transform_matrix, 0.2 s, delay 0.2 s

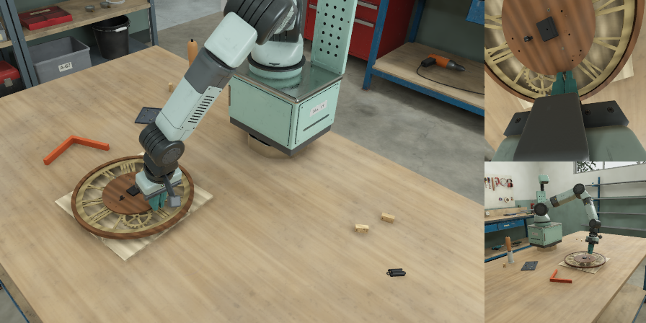R 469 10 50, -3 -29 -96, -99 10 0, 6. Camera 889 698 791, -57 -54 -62, -70 71 2
matrix: -0.098 -0.995 -0.034 0.469 -0.953 0.103 -0.286 0.010 0.288 0.004 -0.958 0.050; gripper: 0.006

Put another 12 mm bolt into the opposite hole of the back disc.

matrix: -0.098 -0.995 -0.034 0.470 -0.953 0.103 -0.286 0.009 0.288 0.005 -0.958 0.048; gripper: 0.000
